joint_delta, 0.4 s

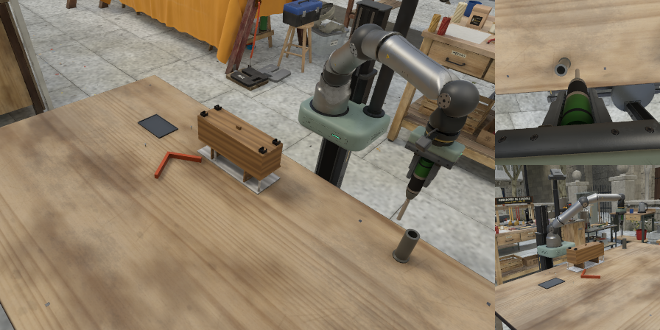R joints -37 48 35 50 -25 88 62, 449 513 1038, 0 0 -100, 1 -100 0, 33. Torso joints 457. Base. Camera 1250 656 1620, -57 -51 -65, -70 71 6

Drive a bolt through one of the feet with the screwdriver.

R501499500500500500500490 B500393500
